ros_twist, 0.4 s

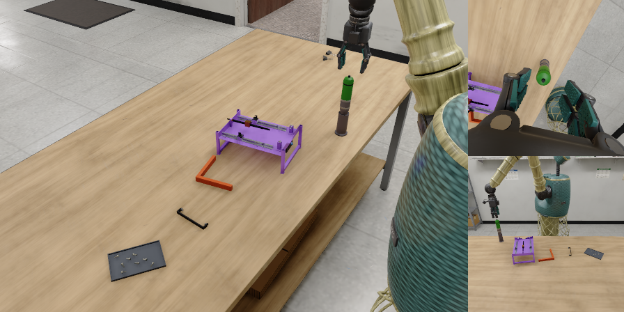R 237 -764 286, 0 -1 -100, -95 33 0, 64. Base. Camera 414 646 946, 14 -78 -61, -99 -15 -3

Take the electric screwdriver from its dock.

twist: {linear: {x: 0.001, y: -0.002, z: -0.030}, angular: {x: 0.00, y: 0.00, z: 0.00}}
gripper: {position: 0.064}
cmd_vel: {linear: {x: 0.000, y: 0.000}, angular: {z: 0.000}}
